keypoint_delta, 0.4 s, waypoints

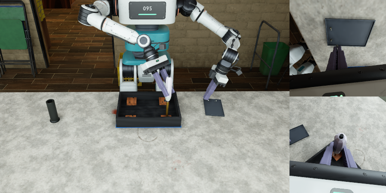R 112 612 951, 44 76 -48, -74 0 -68, 28. L 333 737 1100, -30 95 5, 5 6 -100, 2. Base. Camera 781, 0 56 83, 100 0 0

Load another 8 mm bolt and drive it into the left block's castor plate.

R499505499479502483521502521 L498498497488495506479492495 B500500500
